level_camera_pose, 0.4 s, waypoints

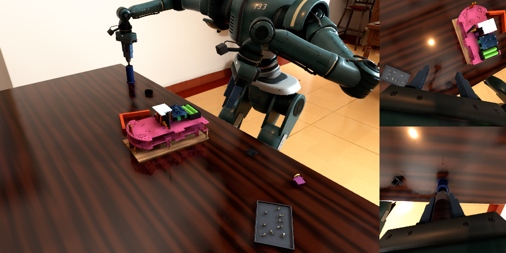R -328 482 1548, 0 100 0, -80 0 60, 32. L 116 376 793, -34 94 1, 3 0 100, 64. Base. Camera 634, 0 51 86, 100 0 0
R418620637500600500420500560032 L529594448466594501503500600064 B500500500

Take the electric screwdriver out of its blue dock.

R418602637500600500420500560000
